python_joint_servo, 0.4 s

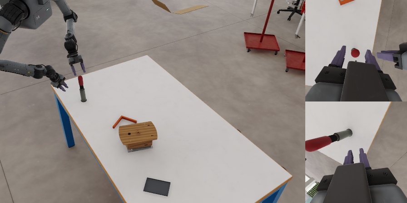R joints -36 20 -25 110 -14 -46 65, 186 -91 943, 23 34 -91, -31 -86 -40, 22. L joints 3 34 -68 116 -1 -59 29, 275 7 1034, 36 -35 -86, -72 -70 -2, 62. Torso joints 725. Base. Camera 1116 -1674 2277, -13 76 -64, 98 19 3
right.servo_j([-0.628, 0.351, -0.441, 1.914, -0.248, -0.800, 1.138])
right.gripper.move(0.022)
left.servo_j([0.056, 0.593, -1.178, 2.031, -0.015, -1.030, 0.505])
left.gripper.move(0.062)
torso.move(0.725)
base.move(0.000, 0.000, 0.000)

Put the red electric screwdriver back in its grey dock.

right.servo_j([-0.627, 0.350, -0.442, 1.910, -0.247, -0.798, 1.137])
left.servo_j([0.072, 0.597, -1.193, 2.032, -0.019, -1.033, 0.522])
torso.move(0.726)
